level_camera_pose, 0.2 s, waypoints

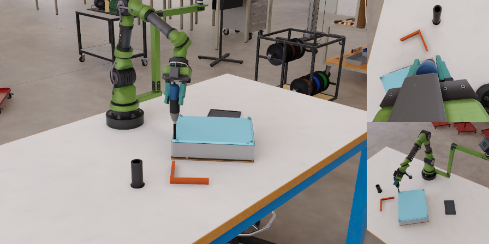R -32 570 1541, -12 88 -46, -97 1 26, 41. Camera 803, 0 39 92, 100 0 0
R492642635488588454403501526041

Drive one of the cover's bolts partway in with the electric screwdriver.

R492641635488588454403500526001
